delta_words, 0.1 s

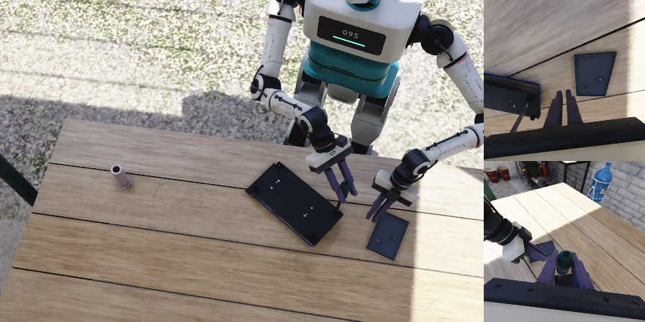R 258 1415 601, 40 69 -60, -83 0 -56, 31. L 361 1584 597, -35 88 -31, 87 19 -45, 10. Base. Camera 1661, -3 89 45, 100 4 0

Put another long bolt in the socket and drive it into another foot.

R up 1 tipaway 0 close 10 L right 15 down 3 near 11 tipnear 2 cw 19 tipright 11 open 1 B500500500
